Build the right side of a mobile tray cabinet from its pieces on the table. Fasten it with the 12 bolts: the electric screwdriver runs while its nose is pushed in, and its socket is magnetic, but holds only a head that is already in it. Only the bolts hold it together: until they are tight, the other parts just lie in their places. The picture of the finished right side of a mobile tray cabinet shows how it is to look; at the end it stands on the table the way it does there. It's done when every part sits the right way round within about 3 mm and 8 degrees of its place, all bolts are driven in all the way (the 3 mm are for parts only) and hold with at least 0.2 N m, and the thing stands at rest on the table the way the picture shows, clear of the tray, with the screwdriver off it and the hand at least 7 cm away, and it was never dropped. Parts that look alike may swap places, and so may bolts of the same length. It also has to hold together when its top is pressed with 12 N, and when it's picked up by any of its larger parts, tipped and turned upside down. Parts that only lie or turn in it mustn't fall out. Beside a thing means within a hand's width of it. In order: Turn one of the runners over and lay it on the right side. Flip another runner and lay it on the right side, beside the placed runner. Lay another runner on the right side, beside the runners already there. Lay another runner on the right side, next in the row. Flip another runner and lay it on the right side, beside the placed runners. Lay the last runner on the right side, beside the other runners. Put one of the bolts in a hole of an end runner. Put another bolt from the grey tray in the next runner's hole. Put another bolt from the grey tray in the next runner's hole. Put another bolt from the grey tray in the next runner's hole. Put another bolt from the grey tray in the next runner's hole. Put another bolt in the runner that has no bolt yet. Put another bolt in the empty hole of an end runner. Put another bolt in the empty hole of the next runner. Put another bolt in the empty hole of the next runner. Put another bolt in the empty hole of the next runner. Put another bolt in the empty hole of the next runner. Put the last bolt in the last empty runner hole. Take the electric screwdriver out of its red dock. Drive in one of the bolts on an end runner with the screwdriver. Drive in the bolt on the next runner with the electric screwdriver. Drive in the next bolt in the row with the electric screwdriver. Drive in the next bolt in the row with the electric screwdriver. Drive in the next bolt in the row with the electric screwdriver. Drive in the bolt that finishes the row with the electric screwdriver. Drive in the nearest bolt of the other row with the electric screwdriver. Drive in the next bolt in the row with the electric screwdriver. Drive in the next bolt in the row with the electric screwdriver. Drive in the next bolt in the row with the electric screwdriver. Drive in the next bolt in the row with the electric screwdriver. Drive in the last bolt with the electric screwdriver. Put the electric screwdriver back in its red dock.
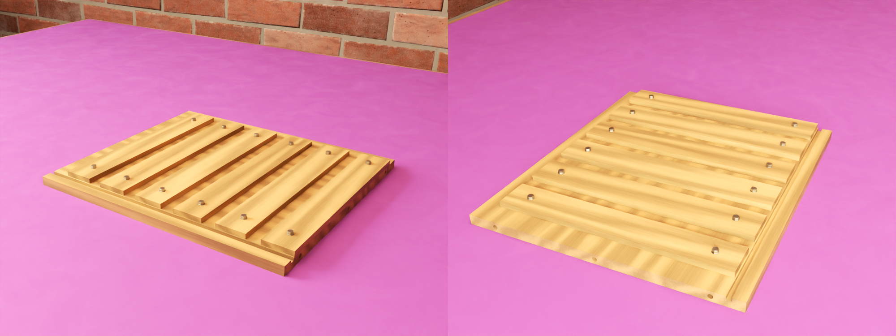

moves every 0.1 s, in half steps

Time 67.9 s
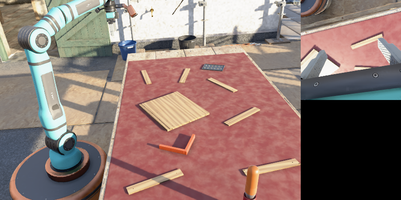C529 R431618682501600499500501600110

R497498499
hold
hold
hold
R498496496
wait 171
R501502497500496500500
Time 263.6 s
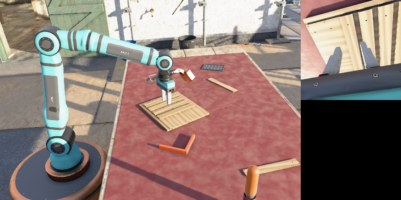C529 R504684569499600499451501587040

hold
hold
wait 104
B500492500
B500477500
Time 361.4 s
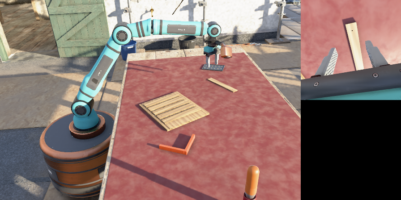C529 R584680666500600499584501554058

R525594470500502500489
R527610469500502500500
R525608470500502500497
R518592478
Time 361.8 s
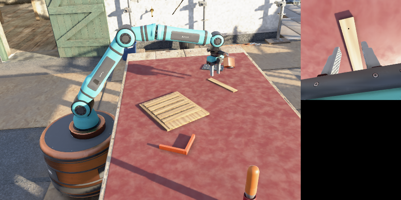C529 R588696662499600499585501553044

R511568486499502498500
R504544494
R499526498
R499514498
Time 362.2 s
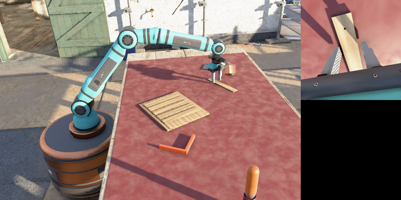C529 R589705660500600499585501552044

R497510499
hold
R498502501
hold
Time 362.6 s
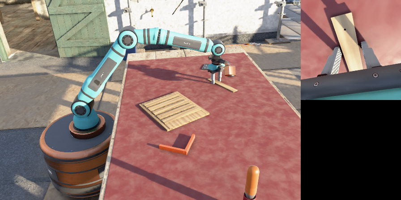C529 R589707660500600499585501552044

R500500500
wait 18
R500498500
R499496498
R497494499
R497494499500500500497
hold
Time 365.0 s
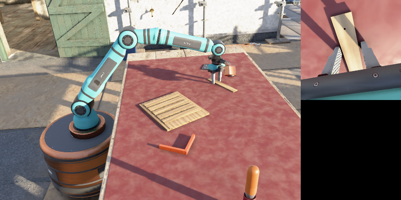C529 R590707660500600499585501552043

R498494501500500500489
hold
R498496501500500500490
hold
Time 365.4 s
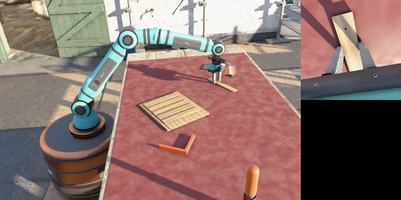C529 R590706660500600499585501552033

R497496499500500500490
hold
hold
hold
R498498501
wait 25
R497492499
R496482497
R489468492500496500500
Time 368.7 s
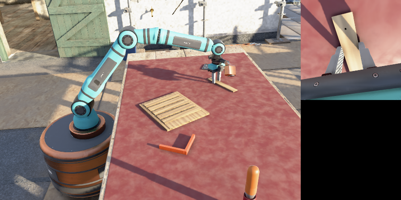C529 R589706660500600499585501552033

R475452477500488500500
R455444458500480500500
R432446440500470500500
R415454426500464500500
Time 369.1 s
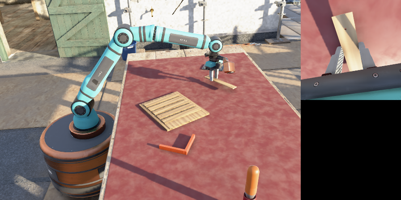C529 R583698653500600499579501561033

R403458416500458500500
R394460412500454500500
R388460408500452500500
R383460408500452500500
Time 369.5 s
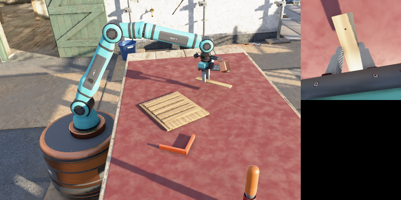C529 R567692639500600499561501579033

R384462410500452500500
R385462412498452501500
R389462414498452501500
R389460414498454501500
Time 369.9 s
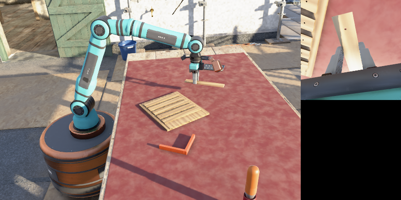C529 R549687625500600499539501592033

R391460409500454500500
R392460408500454500500
R395464409500454500500
R399464412500452500500
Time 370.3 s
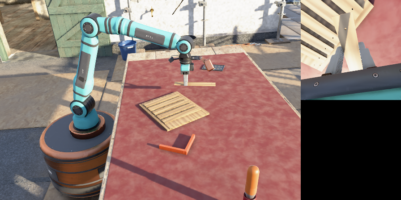C529 R535682612500600499518501598033

R398466414498452501500
R394466412498452501500
R391466409498452501500
R389466405500452500500
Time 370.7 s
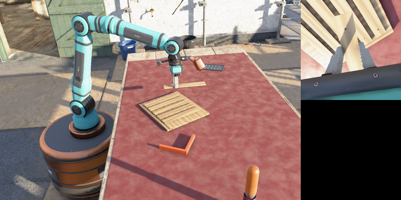C529 R519677598499600499492501600033

R385464407500452500500
R387464411500452500500
R389464414498454501500
R401466422498458501500
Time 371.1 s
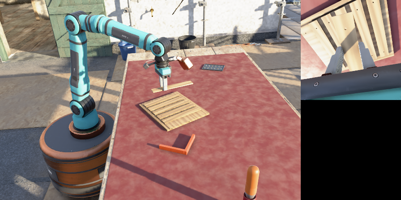C529 R500671582500600499463501593033

R425472439498468501500
R450480458500478500500
R471488477
R483492488500494500500
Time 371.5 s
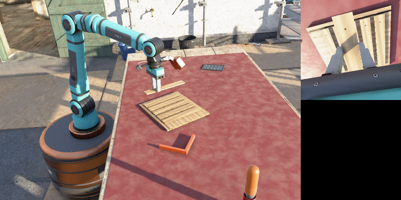C529 R492669575500600499452501588033

hold
hold
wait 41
R500498500
R505504493
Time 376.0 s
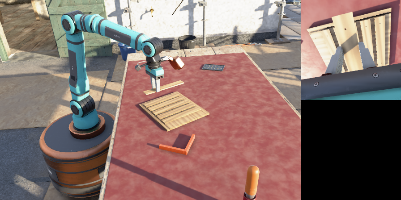C529 R492668574500600499452501588033

R514512484
R530528465
R546544448
R561562434
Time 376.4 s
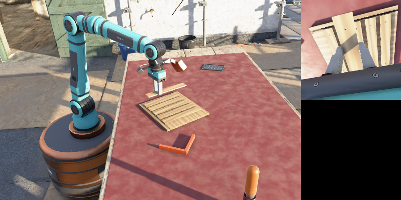C529 R494671571499600499452500588033

R570572425
R574580424
R576582423
R574580428
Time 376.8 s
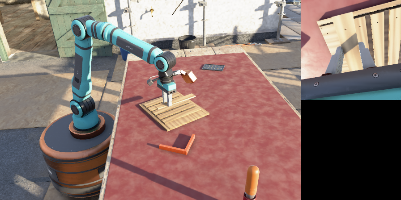C529 R505683560499600500452500588033

R567576433
R556570446
R543566461
R524552477
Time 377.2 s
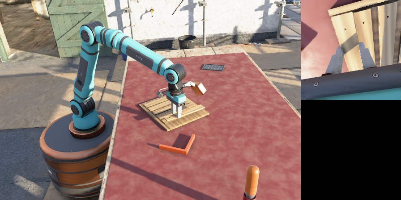C529 R517696549499600499452500587033

R511536490
R501518497
R498506501
R498502501500498500500
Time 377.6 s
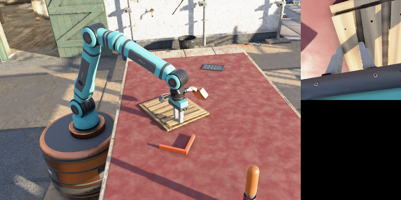C529 R518701548499600499451501587033

hold
hold
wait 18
R498498501
R500502500
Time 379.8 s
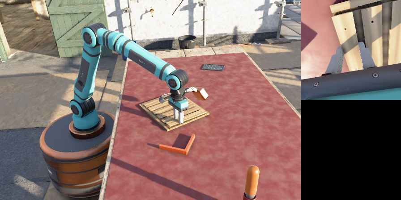C529 R518702548499600499451500587033

R500506500
R500508500
R500508500
R498508501
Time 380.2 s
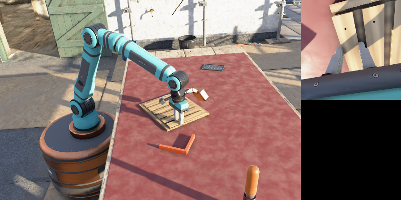C529 R519703547500600499451500587033

R498506501
hold
hold
R498500501
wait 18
R498500501499500503500
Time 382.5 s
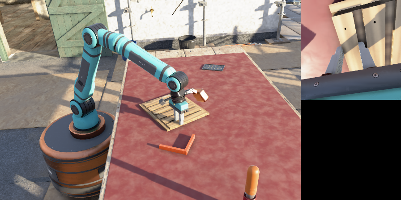C529 R519704547500600499451500587033

R499500503
hold
hold
R497498504498500501500
hold
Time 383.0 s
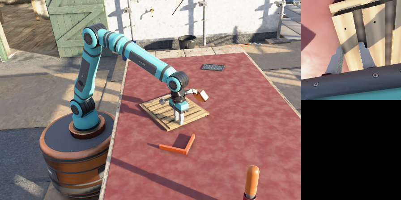C529 R519704547499600499451500587033

R496500502
hold
R496500500
R497500499
hold
R499498498
R500498500
hold
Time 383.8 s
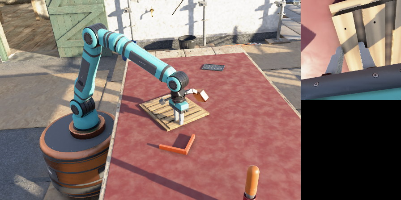C529 R518704547499600499451501587033

R499500503498498501500
R497500504498496501500
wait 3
R498498501501498502500
R498500501501500502500
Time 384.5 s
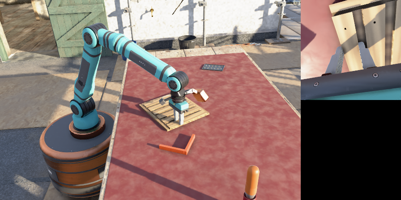C529 R518704547499600498451501587033

R498500501501502502500
R498500501500504500500
hold
R498498501500502500500
R498498501500500500500
R499500503500498500500
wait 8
R498498501500500500500
hold
hold
hold
hold
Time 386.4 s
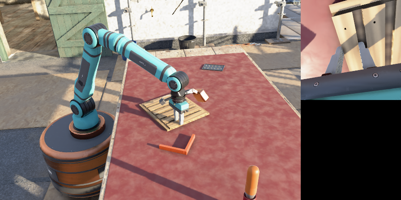C529 R518704547499600499451501587033

hold
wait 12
R498498501500500500506
hold
R498498501500500500514
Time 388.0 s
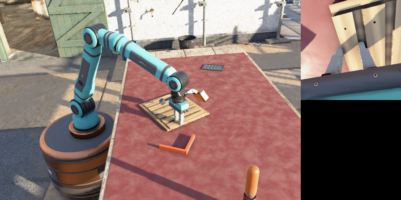C529 R518704547499600499451500587034

R496498502500500500507
R496496502
R496492502
R496482502
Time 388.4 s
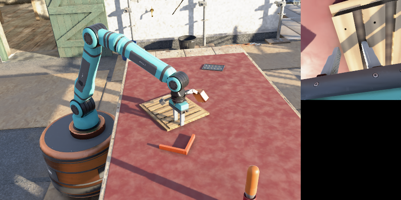C529 R518704547499600499451500587041

R494458501
R488432499
R479406493
R471392490
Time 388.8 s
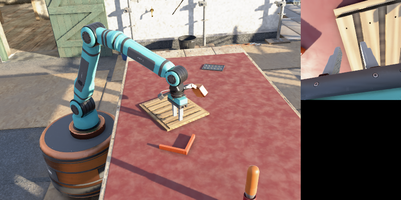C529 R516694546499600499451500587041

R473400486
R479420490
R488448495
R493468499
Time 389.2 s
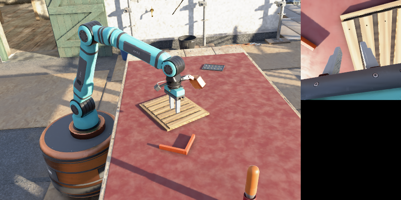C529 R514683545499600499451500587041

hold
hold
hold
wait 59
R500496504500498500503
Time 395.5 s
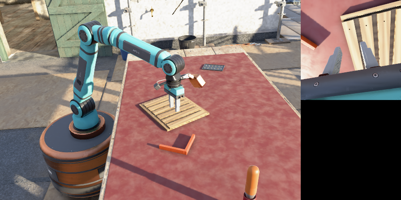C529 R513682545498600499451500587041

R505496515
R513496531500496500508
R526496561498494501500
R540498590498490501508
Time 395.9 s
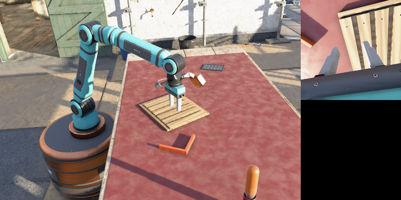C529 R515681548498600499450500587052

R552500615498488501500
R559502629498486501508
R563502636499484503500
R563498641499484503506
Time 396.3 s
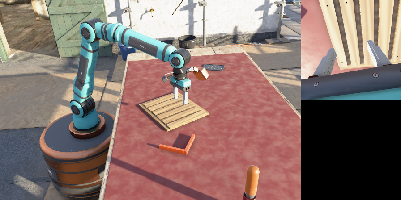C529 R524682567497600497444501583068

R563496641499484503500
R562494639498484501506
R559496638498486501500
R556498637498486501505
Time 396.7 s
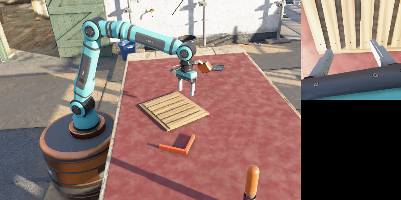C529 R534682588496600496437501578080

R561500637499486503500
R564502635499484503504
R564502635501484502500
R561502633500486500504
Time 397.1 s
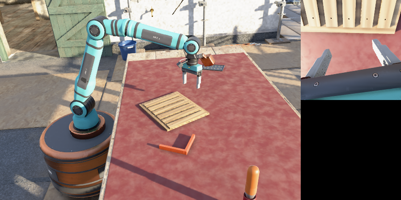C529 R544682609495600494431501572089

R558498632500486500500
R557498630498486501504
R559500629499486503500
R562500630498486501504
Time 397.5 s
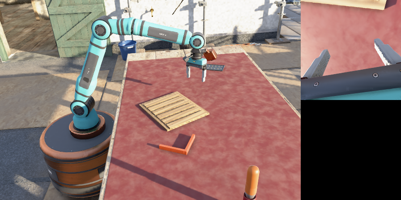C529 R553683629495600493426501567097

R561500628498486501500
R558502627498486501503
R556500626498484501500
R556502628498484501503
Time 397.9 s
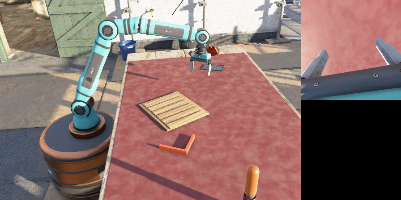C529 R562683649495599491421501561104

R556502633498484501500
R558502636499486503500
R560500640499486503500
R563496641498486501503
